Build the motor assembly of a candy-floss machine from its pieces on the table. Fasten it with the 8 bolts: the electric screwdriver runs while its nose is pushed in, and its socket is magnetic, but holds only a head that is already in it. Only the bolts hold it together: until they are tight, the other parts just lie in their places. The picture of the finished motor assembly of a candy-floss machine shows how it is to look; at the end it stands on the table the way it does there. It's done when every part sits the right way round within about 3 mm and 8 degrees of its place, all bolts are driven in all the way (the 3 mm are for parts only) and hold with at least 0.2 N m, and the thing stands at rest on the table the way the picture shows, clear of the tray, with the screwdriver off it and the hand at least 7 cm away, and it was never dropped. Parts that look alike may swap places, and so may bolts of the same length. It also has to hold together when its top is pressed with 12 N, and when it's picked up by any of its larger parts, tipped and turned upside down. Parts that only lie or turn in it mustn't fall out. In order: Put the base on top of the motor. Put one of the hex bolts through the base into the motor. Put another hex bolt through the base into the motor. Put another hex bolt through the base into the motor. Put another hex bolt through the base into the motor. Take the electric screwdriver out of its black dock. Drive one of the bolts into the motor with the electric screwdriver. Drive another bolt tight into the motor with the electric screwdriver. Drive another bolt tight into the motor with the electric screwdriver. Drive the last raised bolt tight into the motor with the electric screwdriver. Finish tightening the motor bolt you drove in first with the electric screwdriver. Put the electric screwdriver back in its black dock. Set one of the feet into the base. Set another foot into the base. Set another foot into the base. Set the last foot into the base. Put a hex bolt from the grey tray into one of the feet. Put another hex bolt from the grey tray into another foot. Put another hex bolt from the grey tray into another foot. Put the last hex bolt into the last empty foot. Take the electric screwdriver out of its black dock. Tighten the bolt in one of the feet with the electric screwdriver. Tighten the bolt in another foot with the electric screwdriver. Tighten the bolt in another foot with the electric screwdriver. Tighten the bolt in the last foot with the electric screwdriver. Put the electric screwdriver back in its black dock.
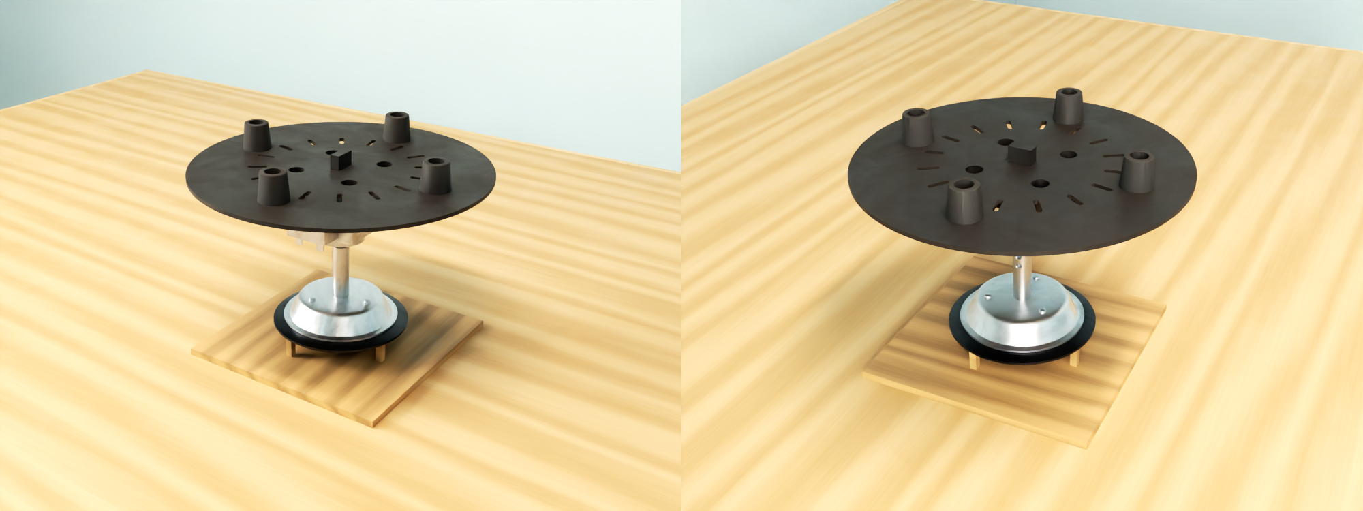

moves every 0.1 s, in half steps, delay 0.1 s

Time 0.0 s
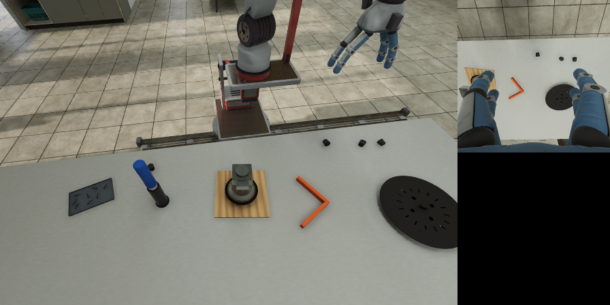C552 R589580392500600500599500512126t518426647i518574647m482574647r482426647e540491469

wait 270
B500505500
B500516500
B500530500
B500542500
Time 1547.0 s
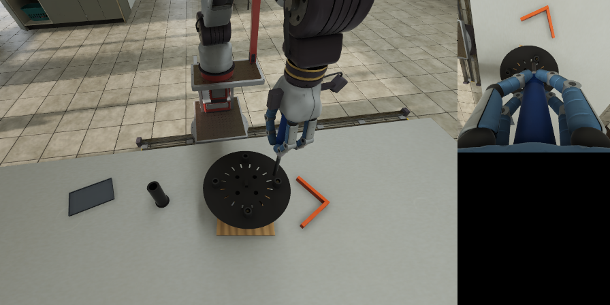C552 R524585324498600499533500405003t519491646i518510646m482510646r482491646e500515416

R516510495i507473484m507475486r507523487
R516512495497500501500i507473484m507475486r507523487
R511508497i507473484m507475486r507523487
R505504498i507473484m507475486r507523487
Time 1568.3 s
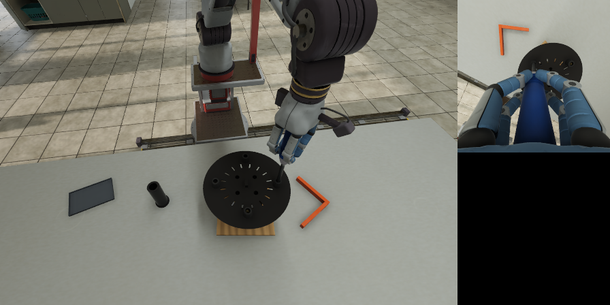C552 R528592324498600499429498429003t519491646i518510646m482510645r482491646e502517414

Ri508474484m508476486r508524486
R501510498i508474484m508476486r508524486
R501510498i508474484m508476486r508524486
R500510500i508474484m508476486r508524486
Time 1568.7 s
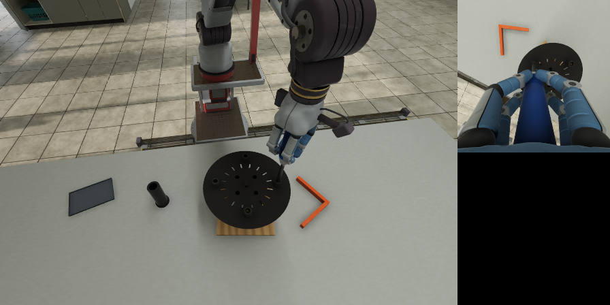C552 R528593324498600499429498429003t519491646i518510646m482510645r482491645e502517414

R500510500i508474484m508476486r508524486
Ri508474484m508476486r508524486
R500512500i508474485m508476487r508524487
Ri508474485m508476487r508524487
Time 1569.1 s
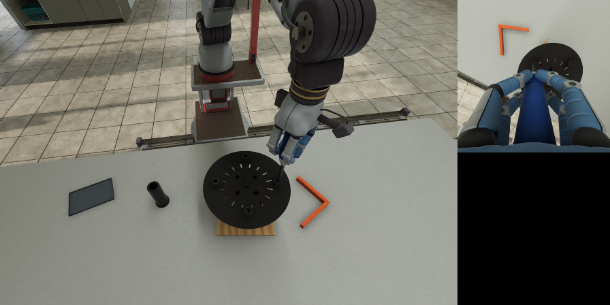C552 R528593324498600499429498429003t519491646i518510646m482510645r482491645e502517414

Ri508474485m508476487r508524487
Ri508474484m508476486r508524486
Ri508474484m508476486r508524486
R500512500i508474485m508476487r508524487
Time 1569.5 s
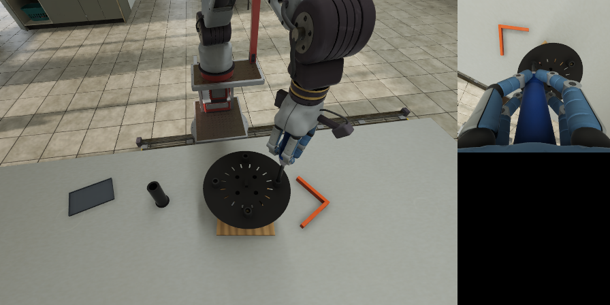C552 R528593324498600499429498429003t519491646i518510646m482510645r482491645e502517414

Ri508474485m508476487r508524487
Ri508474485m508476487r508524487
Ri508474484m508476486r508524486
Ri508474484m508476486r508524486
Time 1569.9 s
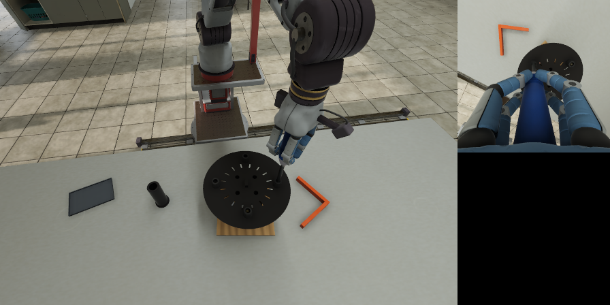C552 R528593324498600499429498429003t519491646i518510646m482510645r482491645e502517414

Ri508474485m508476487r508524487
R500512500i508474485m508476487r508524487
Ri508474485m508476487r508524487
Ri508474485m508476487r508524487
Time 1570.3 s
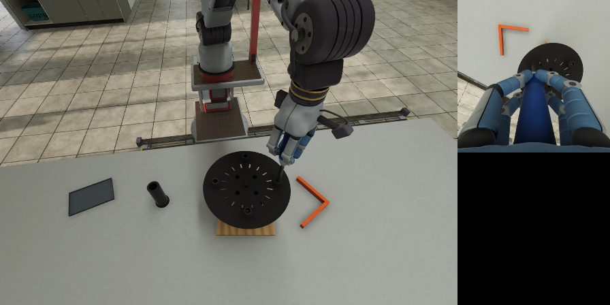C552 R528593324498600499429498429003t519491646i518510646m482510645r482491645e502517414

Ri508474485m508476487r508524487
Ri508474484m508476486r508524486
R500512500i508474484m508476486r508524486
Ri508474485m508476487r508524487
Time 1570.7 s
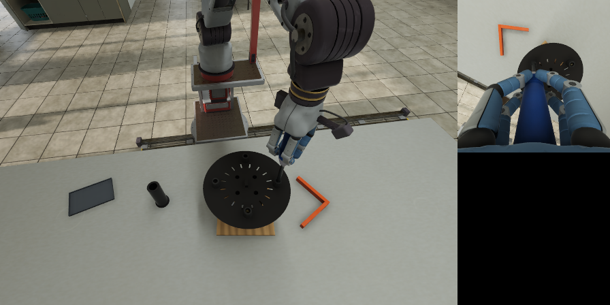C552 R528594324498600499429498429003t519491646i518510646m482510645r482491645e502517414

Ri508474485m508476487r508524487
Ri508474485m508476487r508524487
R500512500i508474485m508476487r508524487
Ri508474485m508476487r508524487
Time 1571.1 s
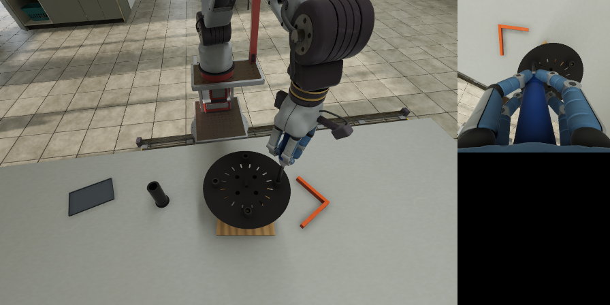C552 R528594324498600499429498429003t519491646i518510646m482510645r482491645e502517414

Ri508474485m508476487r508524487
Ri508474485m508476487r508524487
Ri508474485m508476487r508524487
Ri508474485m508476487r508524487
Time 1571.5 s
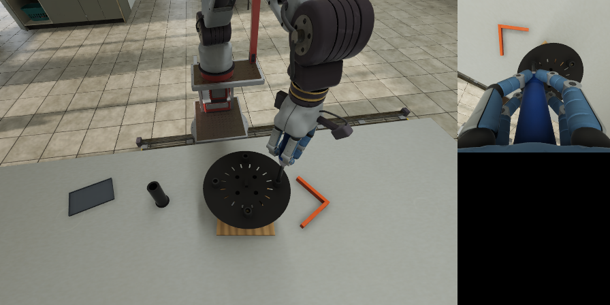C552 R528594324498600499429498429003t519491646i518510646m482510645r482491645e502517414

Ri508474485m508476487r508524487
Ri508474485m508476487r508524487
Ri508474485m508476486r508524486
Ri508474485m508476486r508524486
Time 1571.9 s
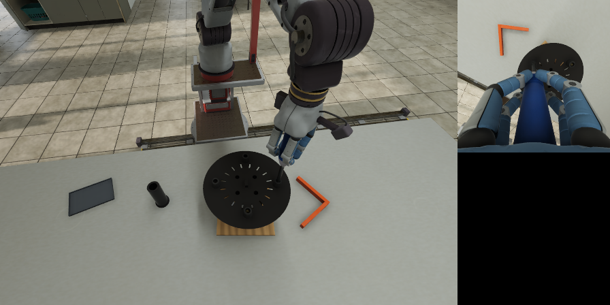C552 R528594324498600499429498429003t519491646i518510646m482510645r482491645e502517414

R500510500i508474485m508476487r508524487
Ri508474485m508476487r508524487
R500512500i508474485m508476487r508524487
Ri508474485m508476486r508524486
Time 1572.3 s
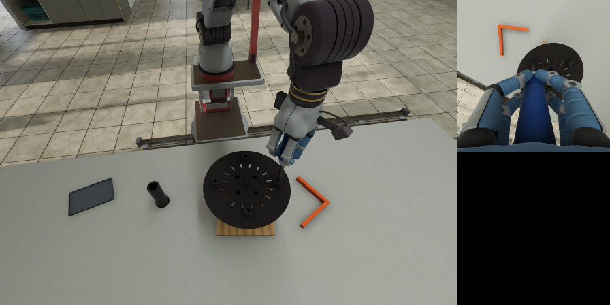C552 R528594324498600499429498429003t519491646i518510646m482510645r482491645e502517414

Ri508474485m508476486r508524486
Ri508474485m508476487r508524487
Ri508474485m508476487r508524487
Ri508474485m508476487r508524487
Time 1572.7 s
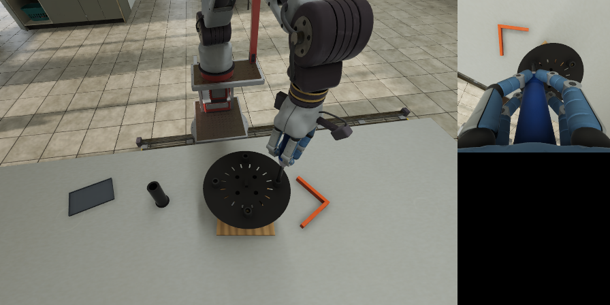C552 R528594324498600499429498429003t519491646i518510646m482510645r482491645e502517414

Ri508474485m508476486r508524486
Ri508474485m508476486r508524486
R500510500i508474485m508476486r508524486
Ri508474485m508476486r508524486
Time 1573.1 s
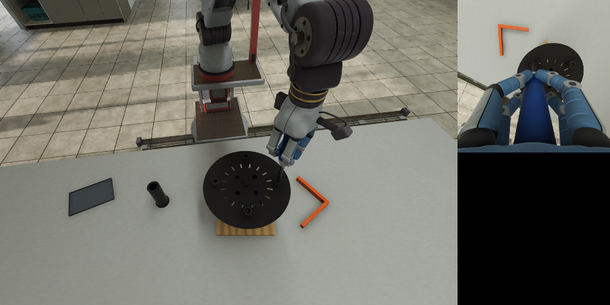C552 R528594324498600499430498429003t519491646i518510646m482510645r482491645e502517414

Ri508474485m508476487r508524487
Ri508474485m508476487r508524487
Ri508474485m508476486r508524486
Ri508474485m508476486r508524486
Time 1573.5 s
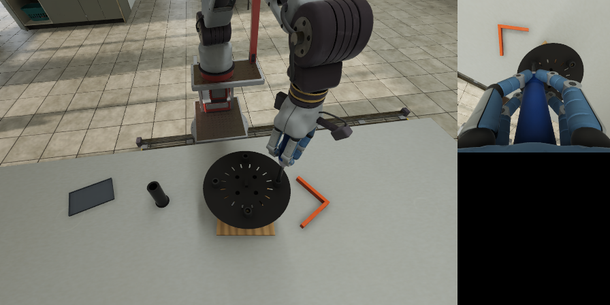C552 R528594324498600499430498429003t519491646i518510646m482510645r482491645e502517414

Ri508474485m508476486r508524486
Ri508474485m508476487r508524487
Ri508474485m508476487r508524487
Ri508474485m508476486r508524486
Ri508474485m508476486r508524486
Ri508474485m508476486r508524486
Ri508474485m508476486r508524486
Ri508474485m508476486r508524486
Ri508474485m508476486r508524486
Ri508474485m508476486r508524486
Ri508474485m508476486r508524486
Ri508474485m508476486r508524486
Ri508474485m508476486r508524486
Ri508474485m508476486r508524486
Ri508474485m508476486r508524486
Ri508474485m508476486r508524486
Ri508474485m508476486r508524486
Ri508474486m508476487r508524487
Ri508474486m508476487r508524487
Ri508474485m508476486r508524486
Ri508474485m508476486r508524486
Ri508474486m508476487r508524487
Ri508474486m508476487r508524487
Ri508474486m508476487r508524487
Ri508474486m508476487r508524487
Ri508474486m508476487r508524487
Ri508474486m508476487r508524487
Ri508474486m508476487r508524487
Ri508474486m508476487r508524487
Ri508474486m508476487r508524487
Ri508474486m508476487r508524487
Ri508474486m508476487r508524487
Ri508474486m508476487r508524487
Ri508474486m508476487r508524487
Ri508474486m508476487r508524487
Ri508474486m508476487r508524487
Ri508474486m508476487r508524487
Ri508474486m508476487r508524487
Ri508474486m508476487r508524487
Ri508474486m508476487r508524487
Ri508474486m508476487r508524487
Ri508474486m508476487r508524487
Ri508474486m508476487r508524487
Ri508474486m508476487r508524487
Ri508474486m508476487r508524487
Ri508474486m508476487r508524487
Ri508474486m508476487r508524487
Ri508474486m508476487r508524487
Ri508474486m508476487r508524487
Ri508474486m508476487r508524487
Ri508474486m508476487r508524487
Ri508474486m508476487r508524487
Ri508474486m508476487r508524487
Ri508474486m508476487r508524487
Ri508474486m508476487r508524487
Ri508474486m508476487r508524487
Ri508474486m508476487r508524487
Ri508474486m508476487r508524487
Ri508474486m508476487r508524487
Ri508474486m508476487r508524487
Ri508474486m508476487r508524487
Ri508474486m508476487r508524487
Ri508474486m508476487r508524487
Ri508474486m508476487r508524487
Ri508474486m508476487r508524487
Ri508474486m508476487r508524487
Ri508474486m508476487r508524487
Ri508474486m508476487r508524487
Ri508474486m508476487r508524487
Ri508474486m508476487r508524487
Ri508474486m508476487r508524487
Ri508474486m508476487r508524487
Ri508474486m508476487r508524487
Ri508474486m508476487r508524487
Ri508475486m508476487r508524487
Ri508475486m508476487r508524487
Ri508475486m508476487r508524487
Ri508474486m508476487r508524487
Ri508474486m508476487r508524487
Ri508475486m508476487r508524487
Ri508475486m508476487r508524487
Ri508475486m508476487r508524487
Ri508475486m508476487r508524487
Ri508475486m508476487r508524487
Ri508475486m508476487r508524487
R500506500i508475486m508476487r508524487
R500490500i508475486m508476487r508524487
R500474500500498500500i508475486m508476487r508524487
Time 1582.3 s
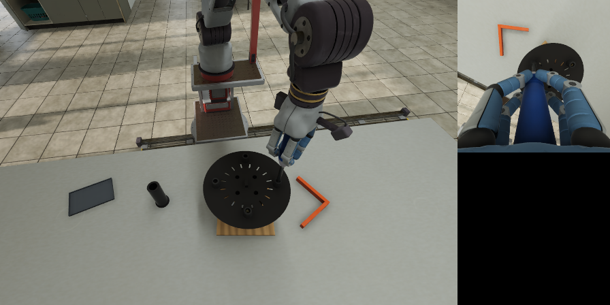C552 R528594324498600499429498429003t519491646i518510646m482510645r482491645e502517414

R498468499500494500500i508474486m508476487r508524487
R495464497500488500500i508474486m508476487r508524487
R491476492500480500500i508474485m508476486r508524486
R485484489502470501500i508474485m508476486r508524486
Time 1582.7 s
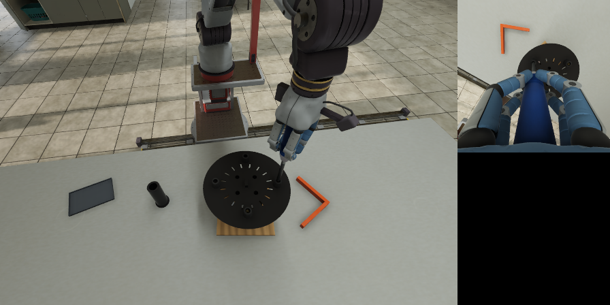C552 R527588323498600499434498425003t519491646i518510646m482510646r482491646e502517414

R475488484502464501500i508474485m508476486r508524486
R465488476500462500500i508474486m508476487r508524487
R458490472500462500500i508474486m508476487r508524487
R456494468502462501500i508474485m508476486r508524486
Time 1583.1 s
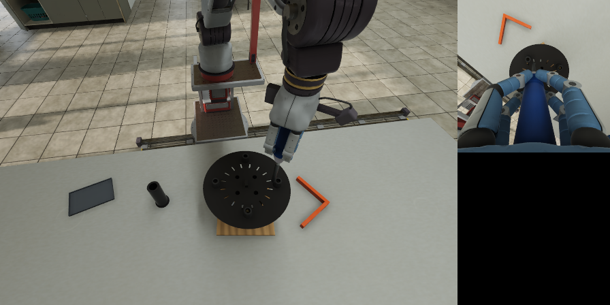C552 R521585319498600499457498410003t519491646i518510646m482510646r482491646e499520411

R453496465502462501500i508474485m508476486r508524486
R450496463500464500500i508474485m508476486r508524486
R451498465500464500500i508474486m508476487r508524487
R453500469500462500500i508475486m508476487r508524487
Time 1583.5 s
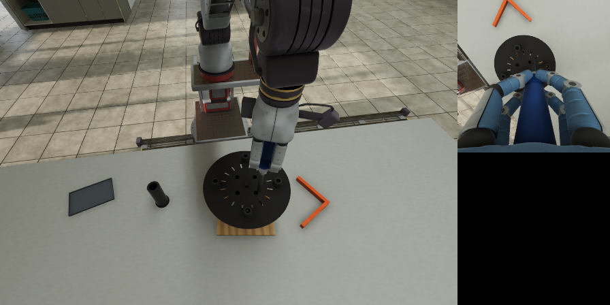C552 R510585311498600499484499401003t519491646i518510646m482510645r482491645e495526404

R458504472500462500500i508475485m508476486r508524486
R464506478502464501500i508474485m508476486r508524486
R475506484502468501500i508474486m508476487r508524487
R484506488500472500500i508475486m508476487r508524487
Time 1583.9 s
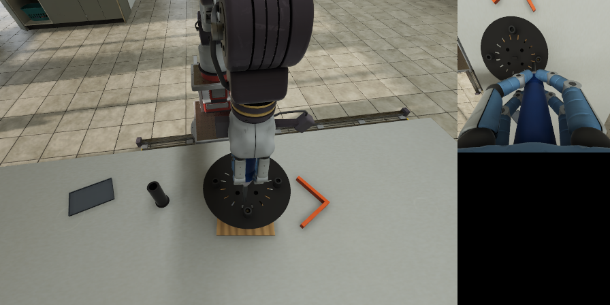C552 R502586306498600500512500401003t519491646i518510646m482510645r482491645e491533399

R491506495500478500500i508475485m508476486r508524486
R498504499500486500500i508475485m508476486r508524486
R500500500500492500500i508475486m508476487r508524487
Ri508475486m508476487r508524487
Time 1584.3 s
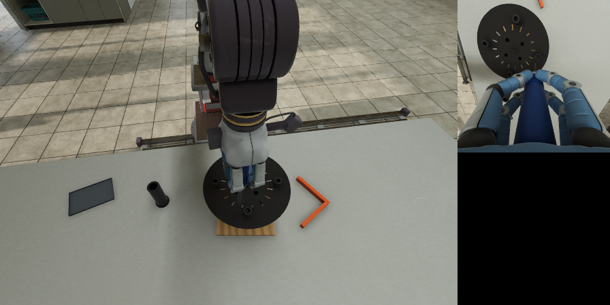C552 R500587304498600500526500403003t519491646i518510646m482510645r482491645e491534398

Ri508475486m508476487r508524487
Ri508475485m508476486r508524486
Ri508475485m508476486r508524486
Ri508475486m508476487r508524487
Ri508475486m508476487r508524487
Ri508475486m508476487r508524487
Ri508475485m508476486r508524486
Ri508475485m508476486r508524486
Ri508475486m508476487r508524487
Ri508475486m508476487r508524487
Ri508475486m508476487r508524487
Ri508475485m508476486r508524486
Ri508475485m508476486r508524486
Ri508475486m508476487r508524487
Ri508475486m508476487r508524487
Ri508475486m508476487r508524487
Ri508475485m508476486r508524486
Ri508475485m508476486r508524486
Ri508475486m508476487r508524487
Ri508475486m508476487r508524487
Ri508475486m508476487r508524487
Ri508475486m508476487r508524487
Ri508475485m508476486r508524486
Ri508475485m508476486r508524486
Ri508475486m508476487r508524487
Ri508475486m508476487r508524487
Ri508475486m508476487r508524487
Ri508475486m508476487r508524487
Ri508475486m508476487r508524487
Ri508475485m508476486r508524486
Ri508475485m508476486r508524486
Ri508475486m508476487r508524487
Ri508475486m508476487r508524487
Ri508475486m508476487r508524487
Ri508475486m508476487r508524487
Ri508475486m508476487r508524487
Ri508475486m508476487r508524487
Ri508475486m508476487r508524487
Ri508475486m508476487r508524487
Ri508475486m508476487r508524487
Ri508475486m508476487r508524487
Ri508475486m508476487r508524487
Ri508475486m508476487r508524487
Ri508475486m508476487r508524487
Ri508475486m508476486r508524486
Ri508475486m508476486r508524486
Ri508475486m508476487r508524487
Ri508475486m508476487r508524487
Ri508475486m508476487r508524487
Ri508475486m508476486r508524486
Ri508475486m508476486r508524486
Ri508475486m508476487r508524487
Ri508475486m508476487r508524487
Ri508475486m508476486r508524486
Ri508475486m508476486r508524486
Ri508475486m508476486r508524486
Ri508475486m508476486r508524486
Ri508475486m508476486r508524486
Ri508475486m508476486r508524486
Ri508475486m508476486r508524486
Ri508475486m508476486r508524486
Ri508475486m508476486r508524486
Ri508475486m508476486r508524486
Ri508475486m508476486r508524486
Ri508475486m508476486r508524486
Ri508475486m508476486r508524486
Ri508475486m508476486r508524486
Ri508475486m508476486r508524486
Ri508475486m508476486r508524486
Ri508475486m508476486r508524486
Ri508475486m508476486r508524486
Ri508475486m508476486r508524486
Ri508475486m508476486r508524486
Ri508475486m508476486r508524486
Ri508475486m508476486r508524486
Ri508475486m508476486r508524486
Ri508475486m508476486r508524486
Ri508475486m508476486r508524486
Ri508475486m508476486r508524486
Ri508475486m508476486r508524486
Ri508475486m508476486r508524486
Ri508475486m508476486r508524486
R503498499i508475486m508476486r508524486
R515498494i508475486m508476486r508524486
R525498489502500501500i508475486m508476486r508524486
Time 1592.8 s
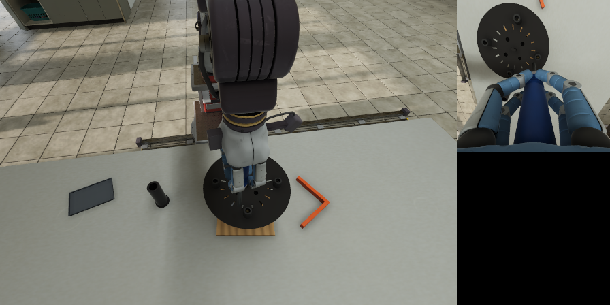C552 R501587304498600499526500404003t519491646i518510646m482510645r482491645e491535398

R526502487503500502500i508475486m508476486r508524486
R519504490i508475486m508476486r508524486
Ri508475486m508476486r508524486
R503498499i508475486m508476486r508524486
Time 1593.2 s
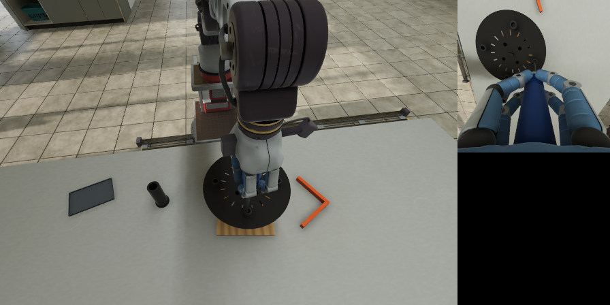C552 R506588302497600501526502404003t519491646i518510646m482510645r482491645e494543393

Ri508475486m508476486r508524486
Ri508475486m508476486r508524486
Ri508475486m508476486r508524486
Ri508475486m508476486r508524486
Ri508475486m508476486r508524486
Ri508475486m508476486r508524486
Ri508475486m508476486r508524486
Ri508475486m508476486r508524486
Ri508475486m508476486r508524486
Ri508475486m508476486r508524486
Ri508475486m508476486r508524486
Ri508475486m508476486r508524486
Ri508475486m508476486r508524486
Ri508475486m508476486r508524486
Ri508475486m508476486r508524486
Ri508475486m508476486r508524486
Ri508475486m508476486r508524486
Ri508475486m508476486r508524486
Ri508475486m508476486r508524486
Ri508475486m508476486r508524486
Ri508475486m508476486r508524486
Ri508475486m508476486r508524486
Ri508475486m508476486r508524486
Ri508475486m508476486r508524486
Ri508475486m508476486r508524486
Ri508475486m508476486r508524486
Ri508475486m508476486r508524486
Ri508475486m508476486r508524486
Ri508475486m508476486r508524486
Ri508475486m508476486r508524486
Ri508475486m508476486r508524486
Ri508475486m508476486r508524486
Ri508475486m508476486r508524486
Ri508475486m508476486r508524486
Ri508475486m508476486r508524486
Ri508475486m508476486r508524486
Ri508475486m508476486r508524486
Ri508475486m508476486r508524486
Ri508475486m508476486r508524486
Ri508475486m508476486r508524486
Ri508475486m508476486r508524486
Ri508475486m508476486r508524486
Ri508475486m508476486r508524486
Ri508475486m508476486r508524486
Ri508475486m508476486r508524486
Ri508475486m508476486r508524486
Ri508475486m508476486r508524486
Ri508475486m508476486r508524486
Ri508475486m508476486r508524486
Ri508475486m508476486r508524486
Ri508475486m508476486r508524486
Ri508475486m508476486r508524486
Ri508475486m508476486r508524486
Ri508475486m508476486r508524486
Ri508475486m508476486r508524486
Ri508475486m508476486r508524486
Ri508475486m508476486r508524486
Ri508475486m508476486r508524486
Ri508475486m508476486r508524486
Ri508475486m508476486r508524486
Ri508475486m508476486r508524486
Ri508475486m508476486r508524486
Ri508475486m508476486r508524486
Ri508475486m508476486r508524486
Ri508475486m508476486r508524486
Ri508475486m508476486r508524486
Ri508475486m508476486r508524486
Ri508475486m508476486r508524486
Ri508475486m508476486r508524486
Ri508475486m508476486r508524486
Ri508475486m508476486r508524486
Ri508475486m508476486r508524486
Ri508475486m508476486r508524486
Ri508475486m508476486r508524486
Ri508475486m508476486r508524486
Ri508475486m508476486r508524486
Ri508475486m508476486r508524486
Ri508475486m508476486r508524486
Ri508475486m508476486r508524486
Ri508475486m508476486r508524486
Ri508475486m508476486r508524486
Ri508475486m508476486r508524486
Ri508475486m508476486r508524486
Ri508475486m508476486r508524486
Ri508475486m508476486r508524486
Ri508475486m508476486r508524486
R502502501499500502500i508475486m508476486r508524486
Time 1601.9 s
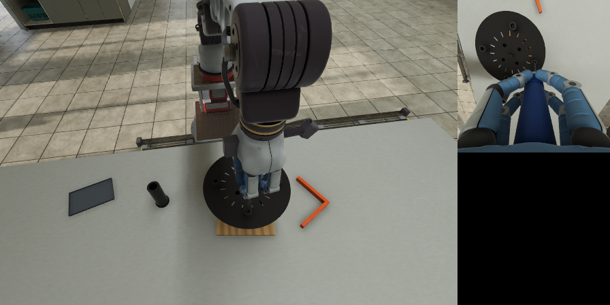C552 R506588302497600501526502404003t519491646i518510646m482510645r482491645e494544393

R503504504496500503500i508475486m508476486r508524486
R503504504i508475486m508476486r508524486
R501504503i508475486m508476486r508524486
R501508498i508475486m508476486r508524486
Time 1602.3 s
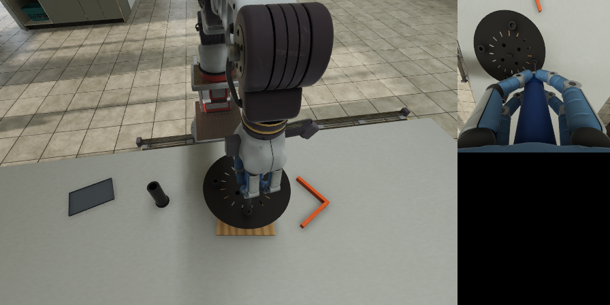C552 R506589302496600499526500404003t519491646i518510646m482510645r482491645e494539395

Ri508475486m508476486r508524486
R500502500i508475486m508476486r508524486
R501504503i508475486m508476486r508524486
R502504501i508475486m508476486r508524486
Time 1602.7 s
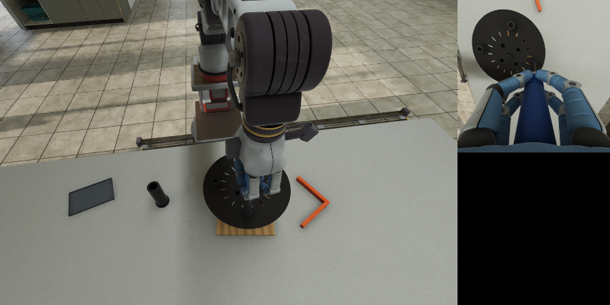C552 R506590302496600499526500404003t519491646i518510646m482510645r482491645e494539396

R501502498i508475486m508476486r508524486
R498504499i508475486m508476486r508524486
R500498500i508475486m508476486r508524486
Ri508475486m508476486r508524486
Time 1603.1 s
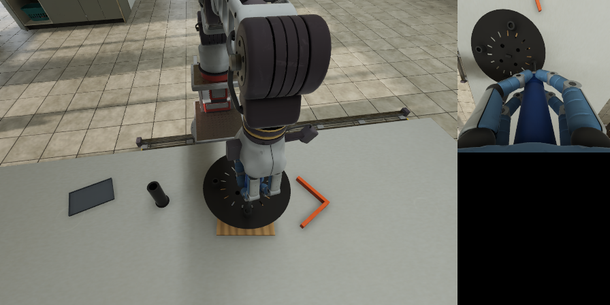C552 R506591302496600499526500404003t519491646i518510646m482510645r482491645e495539396

Ri508475486m508476486r508524486
Ri508475486m508476486r508524486
Ri508475486m508476486r508524486
Ri508475486m508476486r508524486
Ri508475486m508476486r508524486
Ri508475486m508476486r508524486
Ri508475486m508476486r508524486
Ri508475486m508476486r508524486
Ri508475486m508476486r508524486
R500498500500502500500i508475486m508476486r508524486
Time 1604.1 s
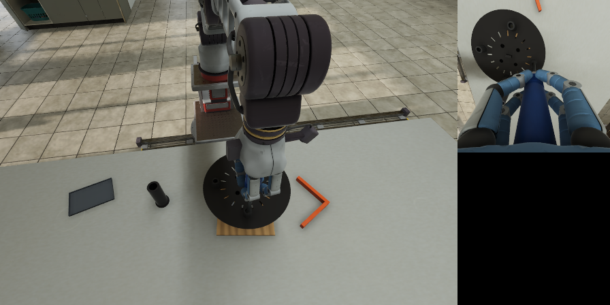C552 R507591302496600499526500404003t519491646i518510646m482510645r482491645e495539395

R500500500500516500500i508475486m508476486r508524486
R500500500500530500500i508475486m508476486r508524486
R502502501500536500500i508475486m508476486r508524486
R501502503500536500500i508475486m508476486r508524486
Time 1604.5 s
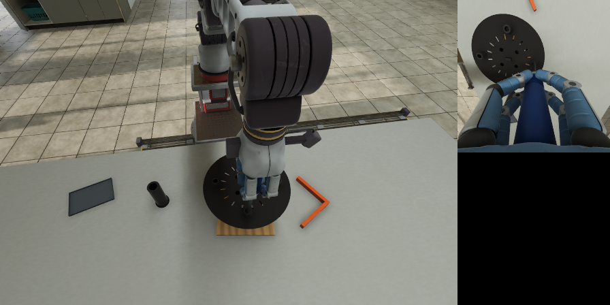C552 R507591302496600500508500400003t519491646i518510646m482510645r482491645e495540395

R499502502500536500500i508475486m508476486r508524486
R499500502500536500500i508475486m508476486r508524486
R497500501500538500500i508475486m508476486r508524486
R498500499500538500500i508475486m508476486r508524486
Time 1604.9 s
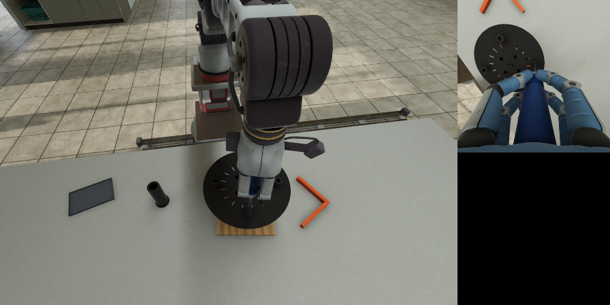C552 R507591302496600501481500402003t519491646i518510646m482510645r482491645e495540395

R499500497500536500500i508475486m508476486r508524486
R501502498500536500500i508475486m508476486r508524486
R501500498498536499500i508475486m508476486r508524486
R503500499498536499500i508475486m508476486r508524486
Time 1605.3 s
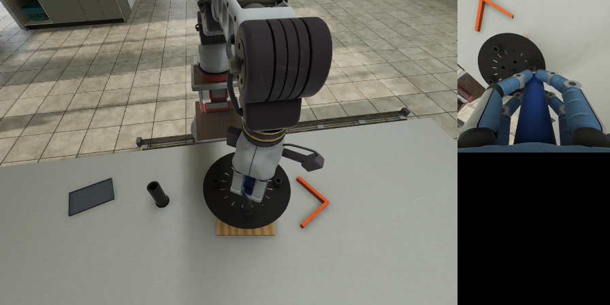C552 R506591302496600501454499411003t519491646i518510646m482510645r482491645e495542394

R503500499500536500500t497518490i508475486m508476486r508524486
R502500501500536500500i508475486m508476486r508524486
R500500500498538499500i508475486m508476486r508524486
R499500502498534499500i508475486m508476486r508524486
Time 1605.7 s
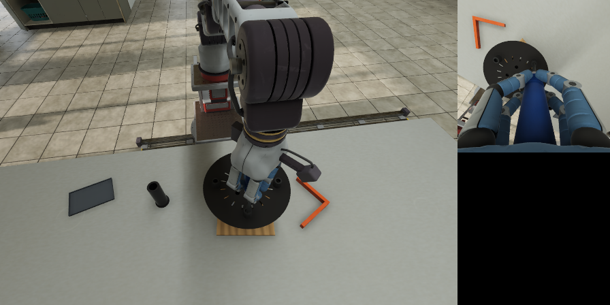C552 R507591302497600502431499427003t518491646i518510646m482510645r482491645e495543393

R500500500500520500500i508475486m508476486r508524486
R500500500i508475486m508476486r508524486
R500500500501502498500i508475486m508476486r508524486
Ri508475486m508476486r508524486
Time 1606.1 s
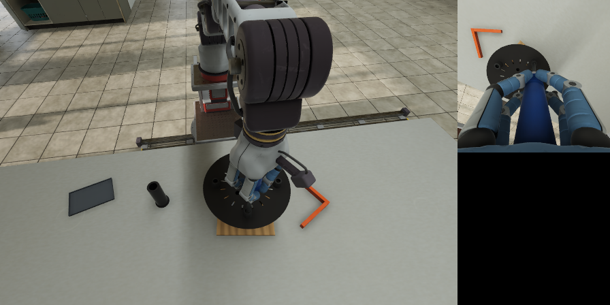C552 R507591302497600502425499434003t518491646i518510646m482510645r482491645e495543393

Ri508475486m508476486r508524486
Ri508475486m508476486r508524486
Ri508475486m508476486r508524486
Ri508475486m508476486r508524486
Ri508475486m508476486r508524486
Ri508475486m508476486r508524486
Ri508475486m508476486r508524486
Ri508475486m508476486r508524486
R500500500500492500500i508475486m508475486r508524486
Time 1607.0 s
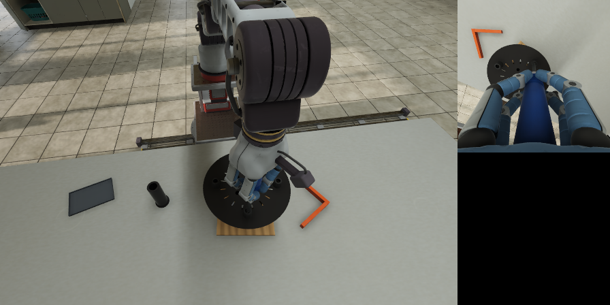C552 R507591302497600502425499434003t518491646i518510646m482510645r482491645e495543393

R502500501500478500500i508475486m508475486r508524486
R502500501500468500500i508475486m508476486r508524486
R502500501500464500500i508475486m508476486r508524486
R501500503501462498500i508475486m508476486r508524486
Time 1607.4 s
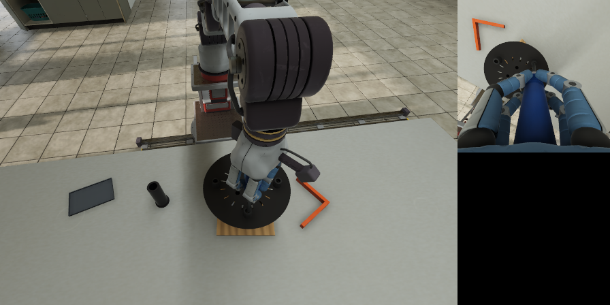C552 R507591302496600501440499420003t518491646i518510646m482510645r482491645e495542394

R498500503501462498500i508475486m508475486r508524486
R497500501501464498500i508475486m508475486r508524486
R497500498502464501500i508475486m508476486r508524486
R497500498502464501500i508475486m508476486r508524486
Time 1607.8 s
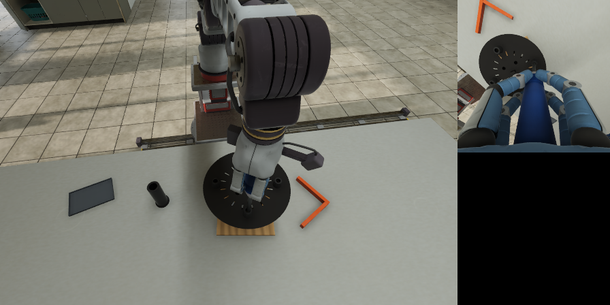C552 R506591302496600501465500406003t518491646i518510646m482510645r482491645e495541395

R499500497500464500500i508475486m508476486r508524486
R502500497500462500500i508475486m508476486r508524486
R504500497500462500500i508475486m508476486r508524486
R503500499501464498500i508475486m508476486r508524486
